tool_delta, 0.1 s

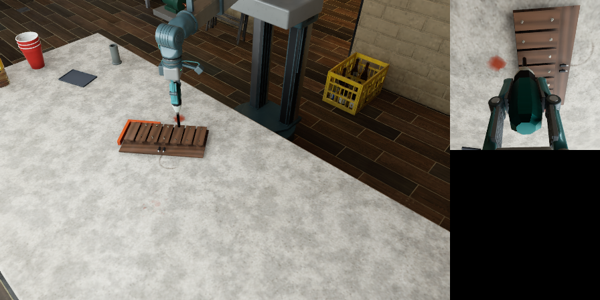R -178 769 1111, -1 100 -2, -13 -2 -99, 33. Base. Camera 936, 0 68 73, 100 0 0

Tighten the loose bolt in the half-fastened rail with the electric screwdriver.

R501499504500500500482 B500500500
